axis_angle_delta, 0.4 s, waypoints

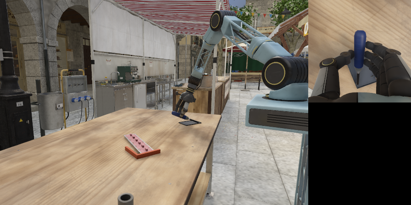R 696 -385 835, 29 23 -93, 62 -79 0, 25, tips 0 -26 175, 30 22 178, 0 22 177, -30 22 178. Base. Camera 82 1012 1177, 51 -84 -16, -86 -52 0

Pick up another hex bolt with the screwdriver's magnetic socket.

position: -1.1 0.3 0.1; rotation: 0.00 -0.04 1.00 3.7; gripper: 1.0; thumb: 0.0 2.5 -1.1; index: 0.0 -1.2 -0.4; middle: 0.0 -1.3 -0.5; ring: 0.0 -1.7 -0.7
base: 0.0 0.0 0.0
